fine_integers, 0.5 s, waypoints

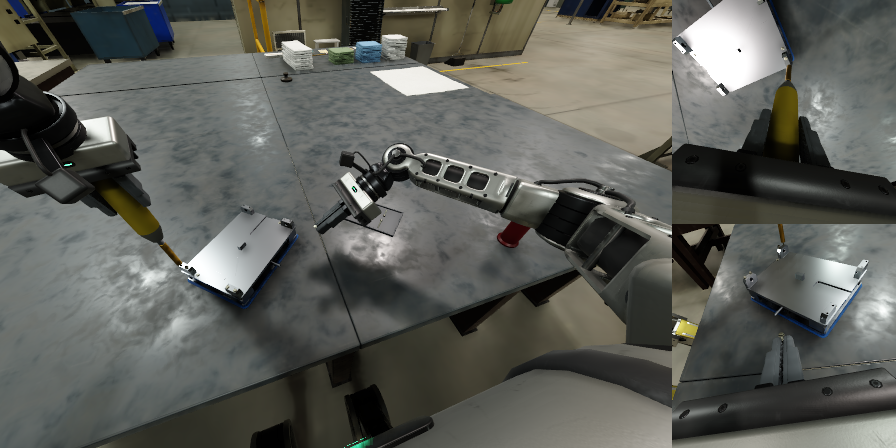R 455 -103 83, -7 82 -56, 100 8 0, 2. L 463 192 229, 30 5 -95, -18 98 0, 34. Base. Head -18 47. Camera 116 -25 461, 65 -21 -73, -31 -95 0
45455,-10344,8320,-15607,-16865,-8220,174,46333,19182,22864,-2525,28252,371,3360,0,0,0,-3170,8178

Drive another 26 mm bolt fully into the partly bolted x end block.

44409,-7760,8357,-15507,-15614,-9348,0,46339,19193,22855,-2550,28276,300,0,1,0,2,-3155,8178
